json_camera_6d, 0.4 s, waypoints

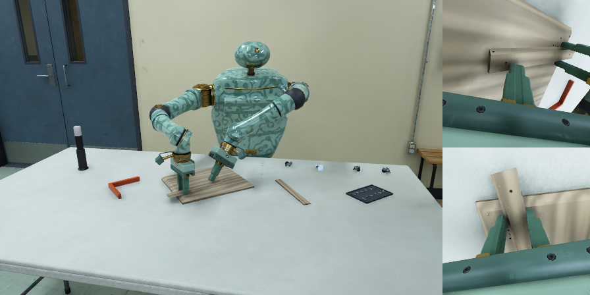R -145 162 1302, 1 95 31, -54 -26 80, 30. L -38 125 1384, -47 87 -12, -70 -45 -55, 0. Base. Camera 578, -2 -95 -30
{"right": {"position": [-0.145, 0.162, 1.302], "rotation": [-0.839, 0.176, -0.515, -0.544, -0.258, 0.798], "gripper": 0.030}, "left": {"position": [-0.038, 0.125, 1.384], "rotation": [0.540, 0.174, -0.823, -0.698, -0.454, -0.554], "gripper": 0.000}, "base": [0.000, 0.000, 0.000]}

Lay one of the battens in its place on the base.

{"right": {"position": [-0.145, 0.160, 1.301], "rotation": [-0.839, 0.176, -0.515, -0.544, -0.257, 0.799], "gripper": 0.025}, "left": {"position": [-0.039, 0.117, 1.382], "rotation": [0.532, 0.186, -0.826, -0.696, -0.459, -0.552], "gripper": 0.000}, "base": [0.000, 0.001, 0.000]}
